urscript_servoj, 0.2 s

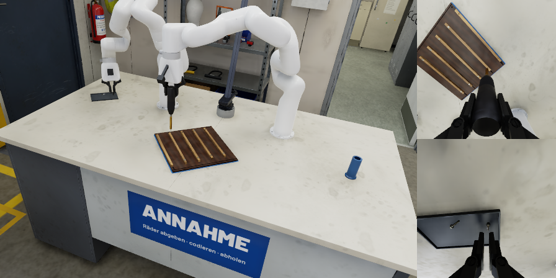R joints -14 24 -76 142 47 55 18, 100 -674 43, 23 18 -96, -60 80 1, 8. L joints 47 21 14 87 -6 73 62, 366 -158 245, 1 1 -100, -1 -100 -1, 35. Camera 1533 415 805, -81 -26 -52, -35 93 7
servoj([-0.2404, 0.4159, -1.3193, 2.4789, 0.8125, 0.9514, 0.3093]) # right
rq_move(232) # right
servoj([0.8116, 0.3723, 0.2523, 1.5192, -0.1095, 1.2727, 1.0756]) # left
rq_move(155) # left

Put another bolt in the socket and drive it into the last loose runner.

servoj([-0.2395, 0.4157, -1.3199, 2.4790, 0.8122, 0.9512, 0.3097]) # right
rq_move(228) # right
servoj([0.8138, 0.3747, 0.2528, 1.5174, -0.1104, 1.2718, 1.0785]) # left
rq_move(255) # left
